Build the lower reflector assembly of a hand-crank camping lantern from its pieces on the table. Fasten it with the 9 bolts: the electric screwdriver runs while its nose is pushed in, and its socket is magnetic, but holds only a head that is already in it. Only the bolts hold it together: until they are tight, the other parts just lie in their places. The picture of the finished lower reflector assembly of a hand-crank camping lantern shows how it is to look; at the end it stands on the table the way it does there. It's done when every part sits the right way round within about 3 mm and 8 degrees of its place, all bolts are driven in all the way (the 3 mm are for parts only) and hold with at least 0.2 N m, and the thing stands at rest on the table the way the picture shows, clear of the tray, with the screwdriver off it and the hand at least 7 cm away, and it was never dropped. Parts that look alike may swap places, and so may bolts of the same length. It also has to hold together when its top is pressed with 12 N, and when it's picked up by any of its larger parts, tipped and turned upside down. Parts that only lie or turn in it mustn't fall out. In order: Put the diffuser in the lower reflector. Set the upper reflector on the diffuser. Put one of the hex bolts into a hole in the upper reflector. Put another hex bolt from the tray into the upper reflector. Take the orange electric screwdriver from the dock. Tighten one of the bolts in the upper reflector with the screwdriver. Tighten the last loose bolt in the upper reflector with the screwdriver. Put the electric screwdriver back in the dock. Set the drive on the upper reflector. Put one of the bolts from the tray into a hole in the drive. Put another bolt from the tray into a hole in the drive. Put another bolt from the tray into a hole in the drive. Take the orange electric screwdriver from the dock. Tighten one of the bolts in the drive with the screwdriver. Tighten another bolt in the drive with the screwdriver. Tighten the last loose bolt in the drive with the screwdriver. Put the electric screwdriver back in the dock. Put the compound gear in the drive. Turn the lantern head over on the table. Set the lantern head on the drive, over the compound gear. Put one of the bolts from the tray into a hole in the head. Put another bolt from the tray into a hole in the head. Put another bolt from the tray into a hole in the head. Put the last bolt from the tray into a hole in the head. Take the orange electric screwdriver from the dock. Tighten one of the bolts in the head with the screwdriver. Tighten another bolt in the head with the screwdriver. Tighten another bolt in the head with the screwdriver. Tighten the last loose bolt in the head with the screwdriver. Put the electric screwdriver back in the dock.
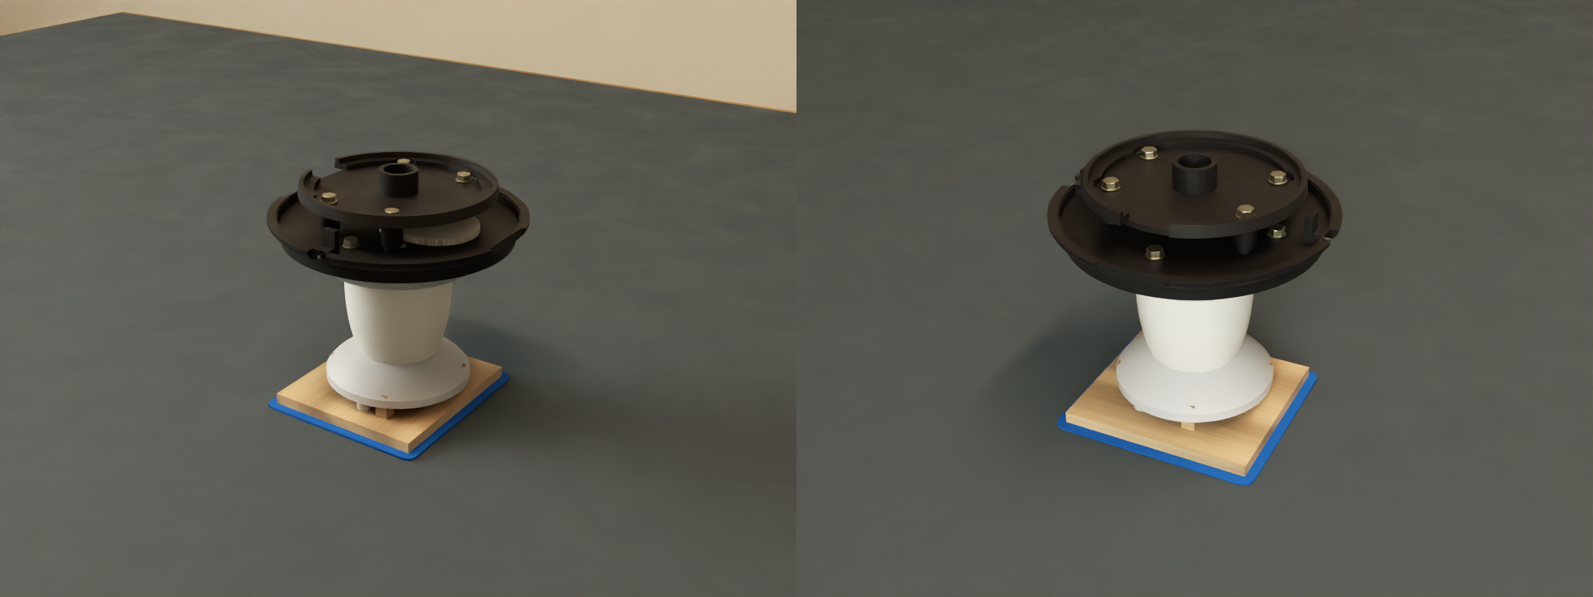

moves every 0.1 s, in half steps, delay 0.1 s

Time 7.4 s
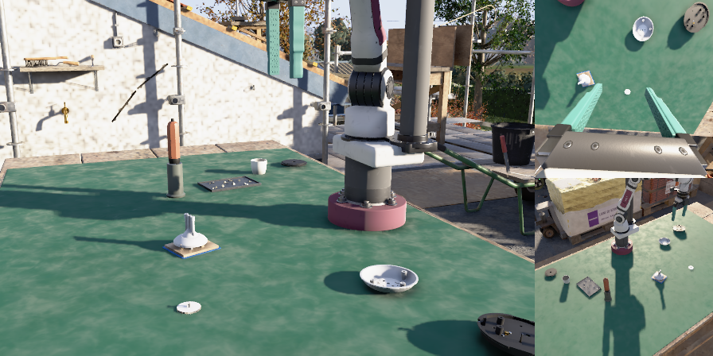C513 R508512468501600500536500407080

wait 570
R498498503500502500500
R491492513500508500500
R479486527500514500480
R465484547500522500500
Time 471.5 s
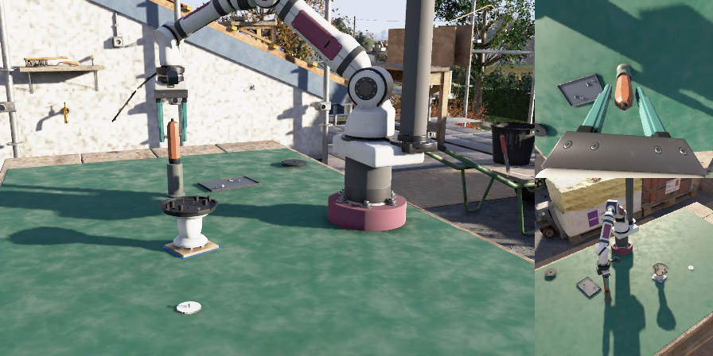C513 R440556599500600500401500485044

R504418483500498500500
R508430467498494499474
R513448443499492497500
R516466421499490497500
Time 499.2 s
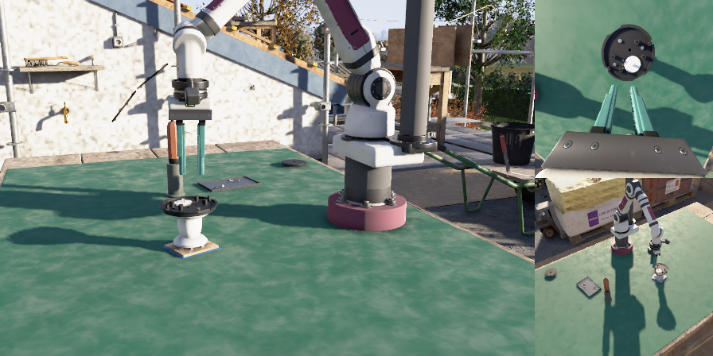C513 R465561526497600503400497494038

R534492606507522500535
R534496606508520498500
R534498606510520500500
R534502606510520500500
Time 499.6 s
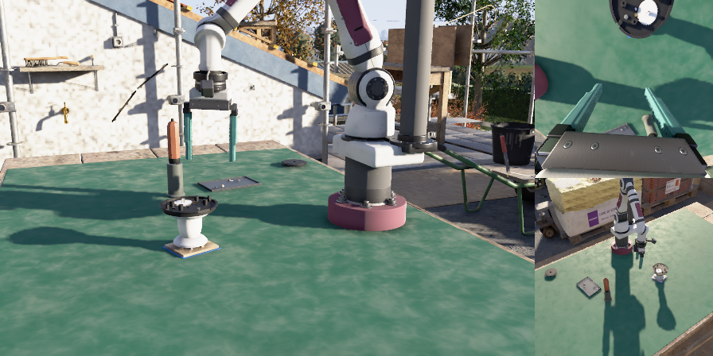C513 R472560548497600507401496509080

R534504606509520497500
R534504606509518497500
R535504604509518497500
R535506604509520494500
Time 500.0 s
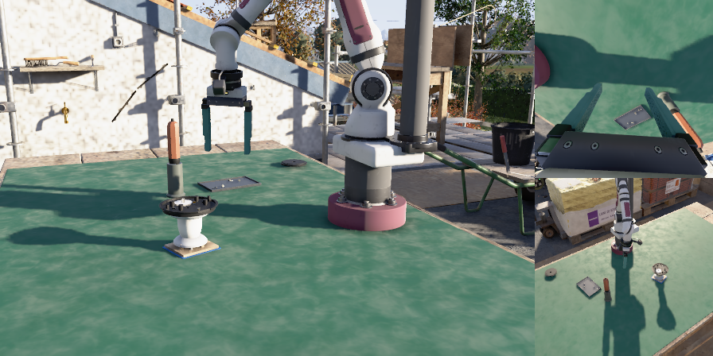C513 R479560570498599512403496523080

R534508606509520494500
R534508606509518494500
R535508604509518494500
R534510606509518494500
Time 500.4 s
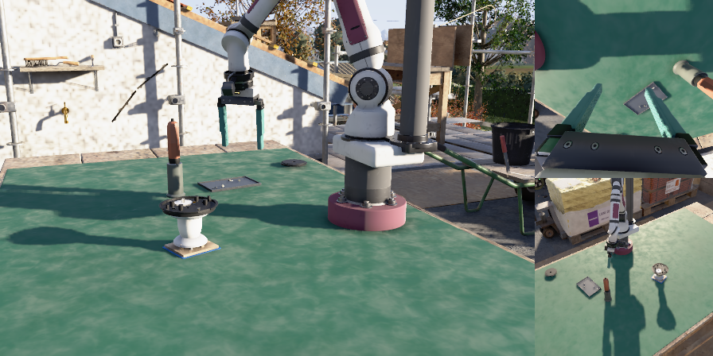C513 R486562591504599515407498536080

R534512606509518494500
R534512606507518493500
R535512604506520495500
R536512603506518495500
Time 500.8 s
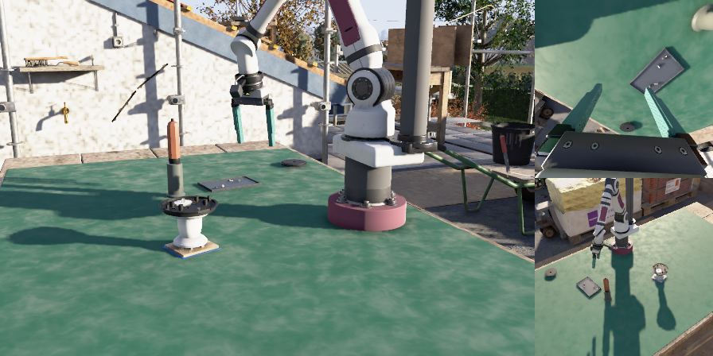C513 R494564613510598517412501548080

R535512601507518493500
R535516601507518493500
R533518600506518495500
R533520603508518496500
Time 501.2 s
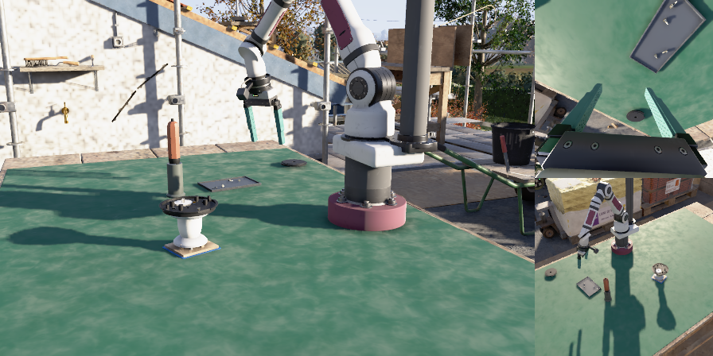C513 R501567634516597518420503560080

R533520603509518494500
R535522601507518493500
R535524601506520495500
R533526600508520496500
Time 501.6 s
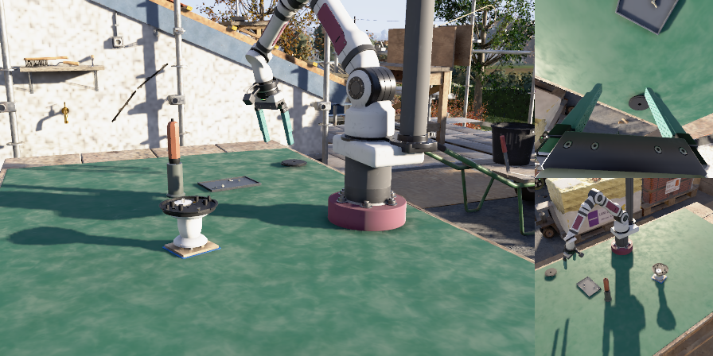C513 R508572656523596518429504570080

R534530599508518496500
R532538598508518496500
R530544594509518497500
R527550581509518497500
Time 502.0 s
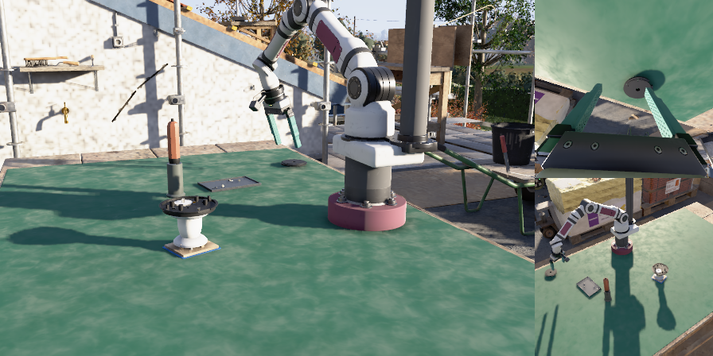C513 R515579676528594517440503580080

R521550565509514497500
R514544543508510498500
R506536526506506499500
R503522514
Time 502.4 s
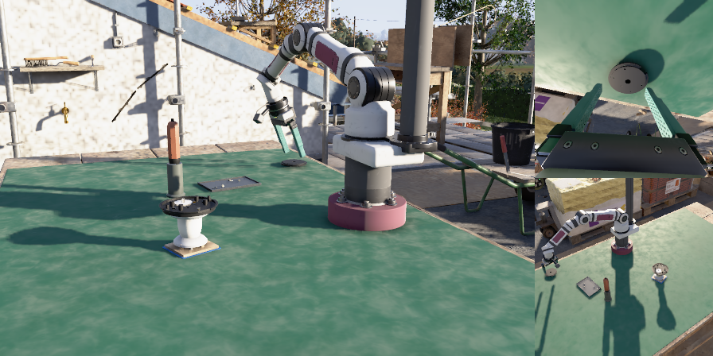C513 R519588687532593518448501586080

R501510506
R499504502
hold
hold
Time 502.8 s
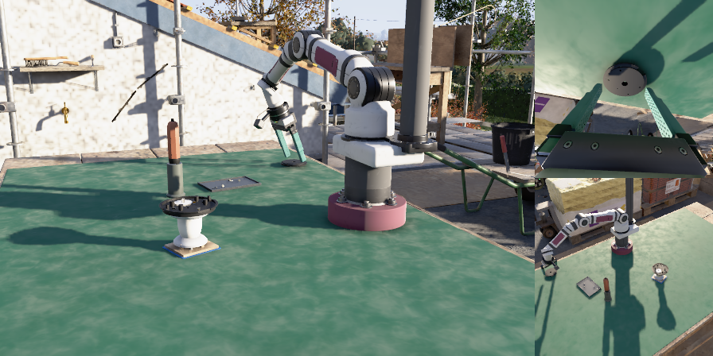C513 R519590689532593519449500586080

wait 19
R500502500
hold
R502506501
R502508501
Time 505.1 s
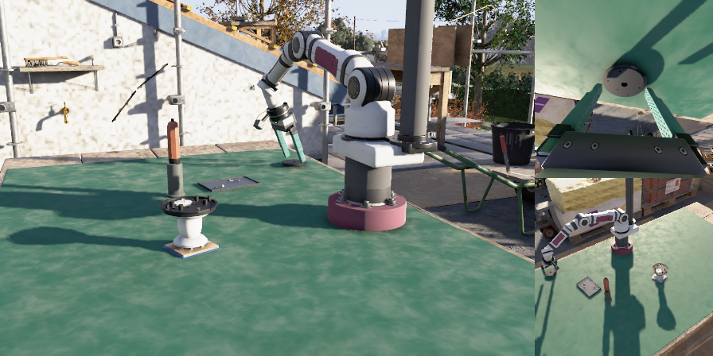C513 R519591689532593519449500586080

R502508501
R500506500
R500504500
hold
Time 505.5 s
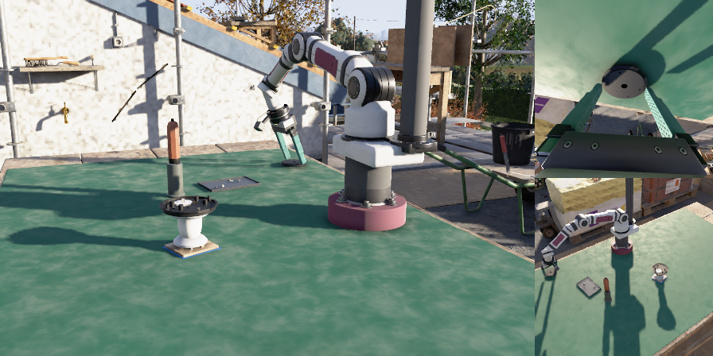C513 R520592689532593519449500586080

R500502500500500500460
R500500500500500500460
R500500500500500500460
R500502500500500500460
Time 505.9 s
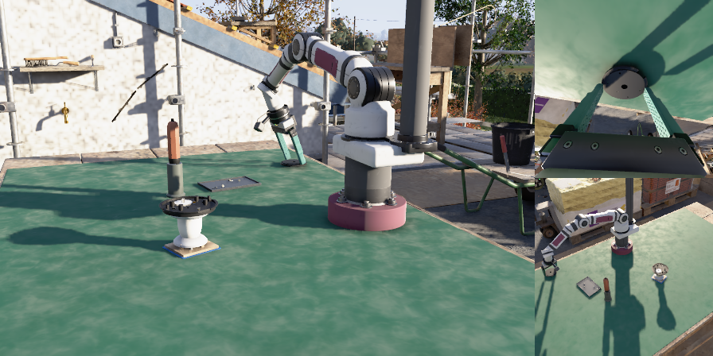C513 R520592689532593519449500586072

R500502500500500500490
R500502500500500500490
R500502500500500500490
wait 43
R500500500
R501496498500498500500
R502490497498496496500
R504478491494486491500
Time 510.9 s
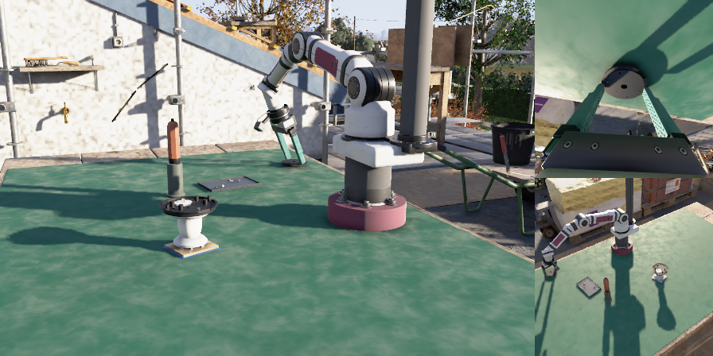C513 R520591688533593519447501585072

R503468485490472483500
R505466479487458474500
R506466477481446468500
R506472480477440462500
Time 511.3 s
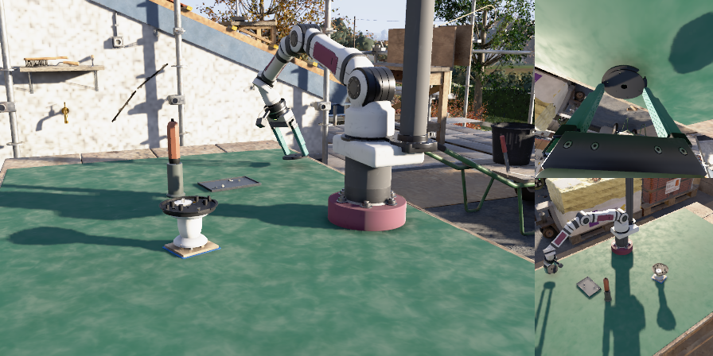C513 R521585684542588521427519565072

R505476482475440459500
R503480485473440457500
R502484487473440457500
R500488490472442456500
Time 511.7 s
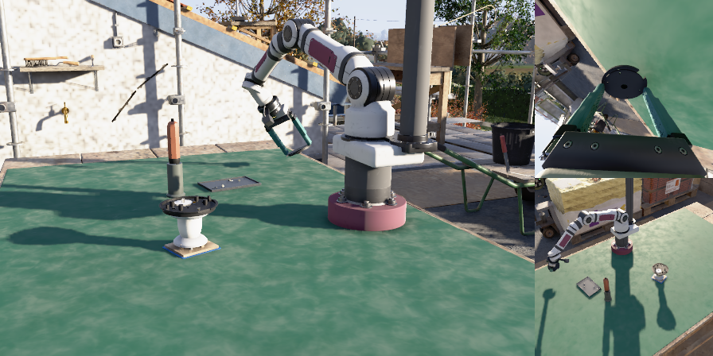C513 R522580681556578528417551522072

R498490492472444456500
R499492494470446455500
R499492494469446454500
R498492496468448451500
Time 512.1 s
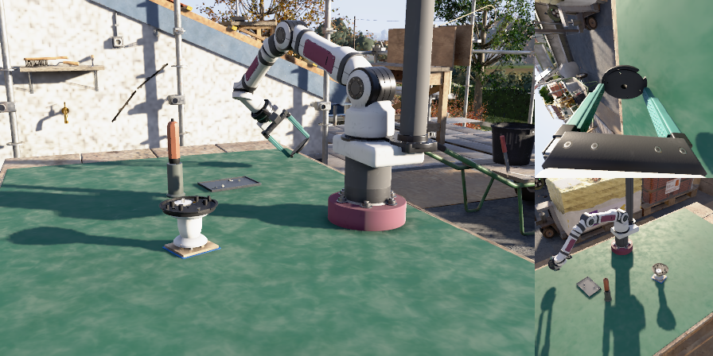C513 R522578680566566537438575476072

R496494495467448448500
R497496498467452448500
R496498499467454448500
R496500499466456447500
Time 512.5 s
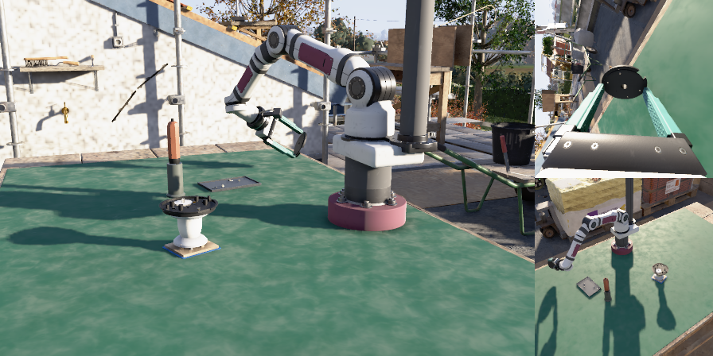C513 R521577679572550548484579441072

R493500500466456447500
R492502502465458445500
R491506503466460443500
R491508506468462441500
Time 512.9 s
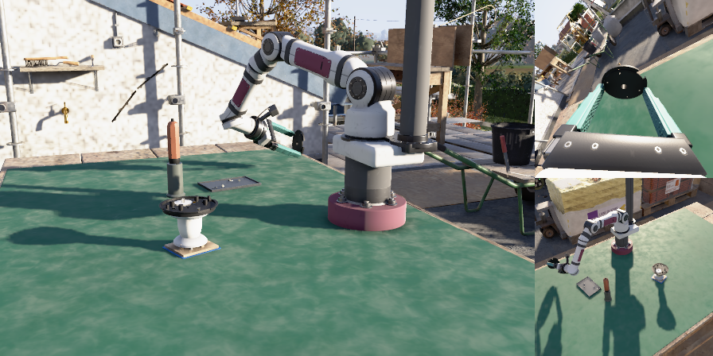C513 R519578680573535559534558425072

R492512509468464441500
R488520514470466441500
R486526517473470445500
R488528518479476454500
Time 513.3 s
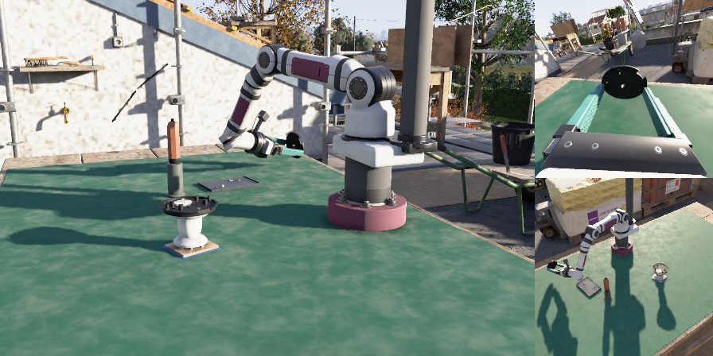C513 R517581682568519570568518429072

R489526516484482467500
R495518511492490483500
R498512506497496493500
hold
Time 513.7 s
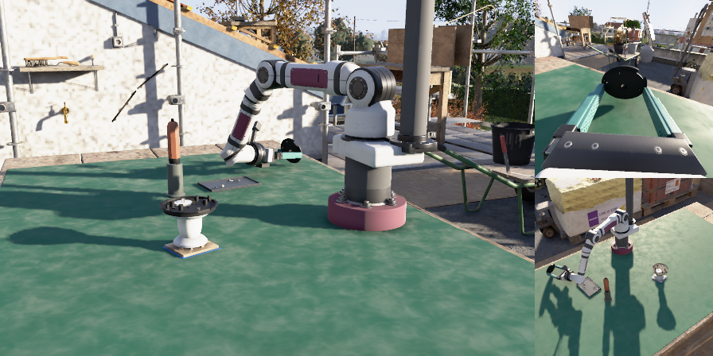C513 R516585685565514575575501434072

hold
hold
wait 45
R500504500
R500506500
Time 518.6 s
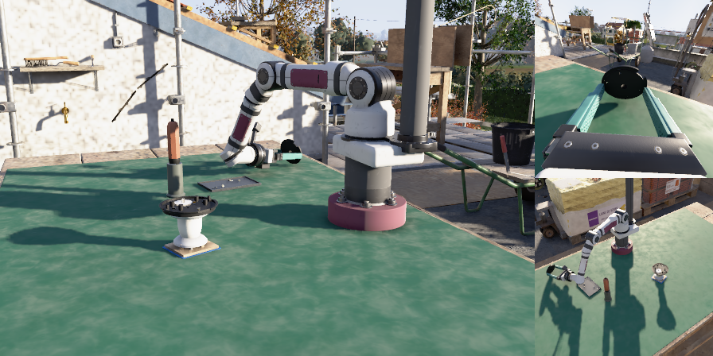C513 R516586685565514575575501434072

R500506500
R500504500500500500514
R500502500500500500503
hold
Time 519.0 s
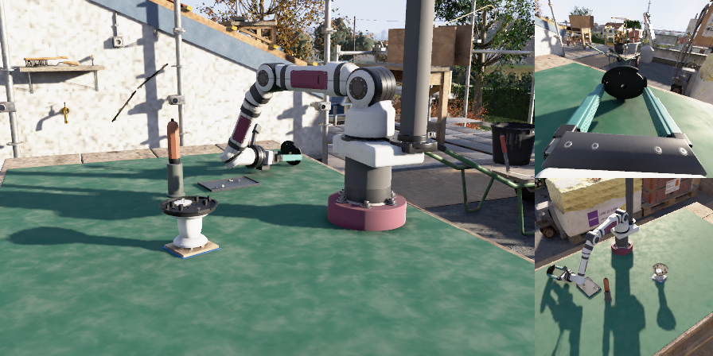C513 R516587685565514575575501434080

R498498499
R498498496
R495498494
R493500493499500502500
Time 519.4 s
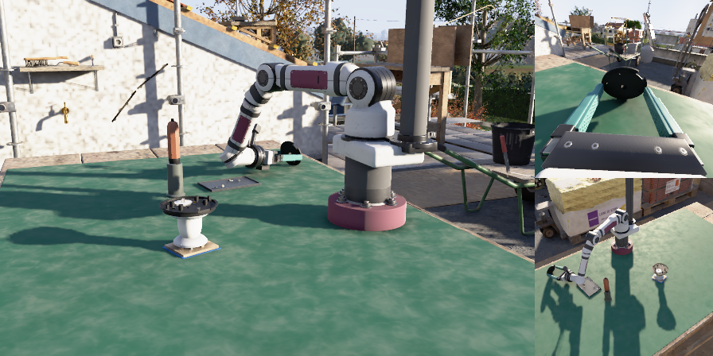C513 R515587684565514575575501434075

R491502489495500504500
R487506486491500506500
R487510486489500509500
R487512486486500513500
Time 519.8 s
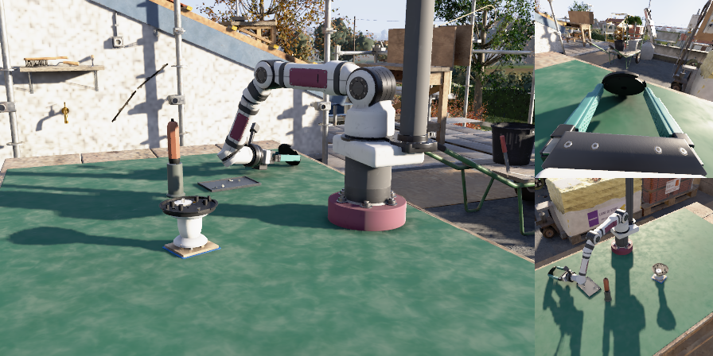C513 R513587682564519574576501434075

R489512485483500515500
R490512486480500515500
R492512490478500519500
R491512492475500522500
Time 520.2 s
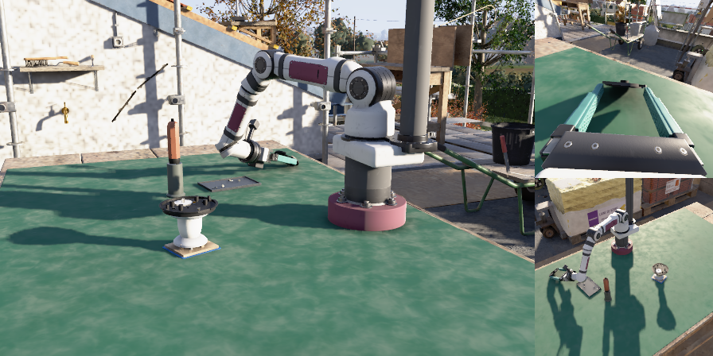C513 R511590679561535571576500435075

R491512492471500524500
R494512491470500526500
R494512491467502526500
R494512491466502528500
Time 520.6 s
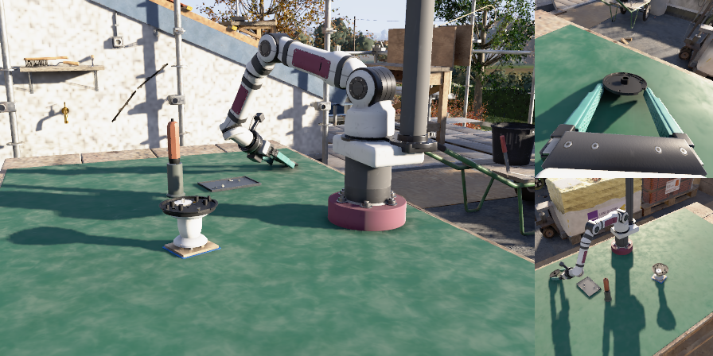C513 R509593677553559561576501435075

R495508494465500529500
R496504495465500529500
R496504492465500529500
R496502492466500528500
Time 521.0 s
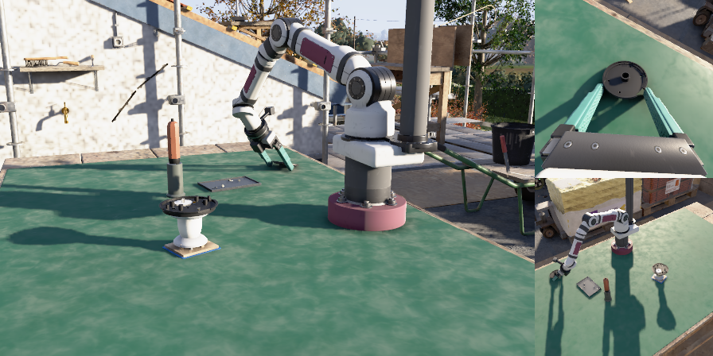C513 R508594676538582543575500434075

R496502495469500527500
R495502497473500525500
R493500495481500516500
R494500491489500509500
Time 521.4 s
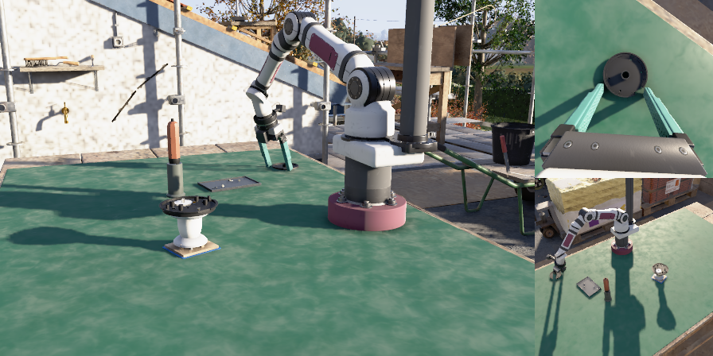C513 R507595675521595524575500434075

R494502491
R496502492
hold
hold
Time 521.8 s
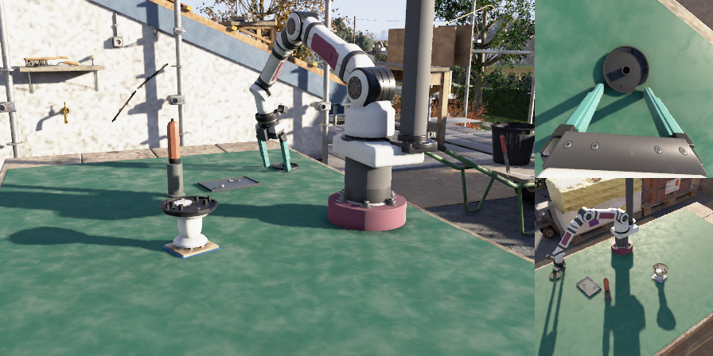C513 R505595673518596521575500434075

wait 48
R500496500
R500490500
R503482502499504502500
R505474506497510505460
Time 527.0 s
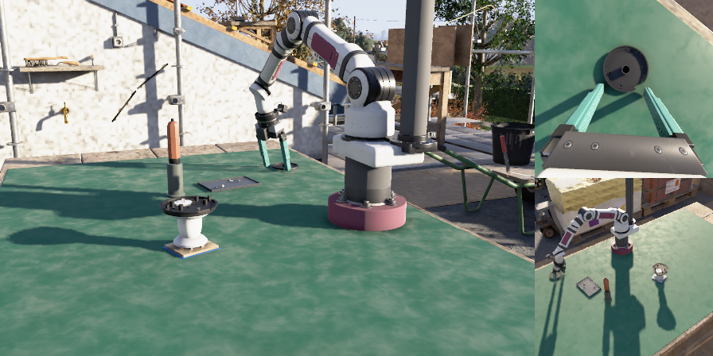C513 R506593673518596521575500434075

R511470512492522512460
R517474517488536518460
R521488522485546521460
R522504525484550523473
